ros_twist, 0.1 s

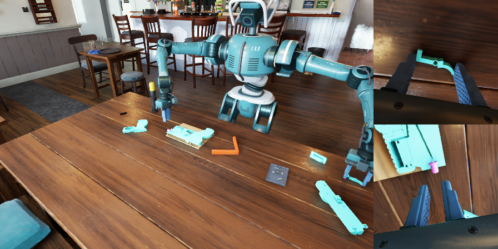R 503 -252 860, 3 1 -100, 100 1 3, 19. L 345 633 773, 0 0 -100, 8 100 0, 55. Base. Camera 1281 476 1443, -69 -52 -51, -59 81 -3

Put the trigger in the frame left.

right_twist: {linear: {x: -0.017, y: 0.014, z: 0.020}, angular: {x: 0.10, y: -0.05, z: 0.10}}
right_gripper: {position: 0.031}
left_twist: {linear: {x: 0.000, y: 0.000, z: 0.030}, angular: {x: 0.00, y: 0.00, z: 0.00}}
left_gripper: {position: 0.051}
cmd_vel: {linear: {x: 0.000, y: 0.000}, angular: {z: 0.00}}
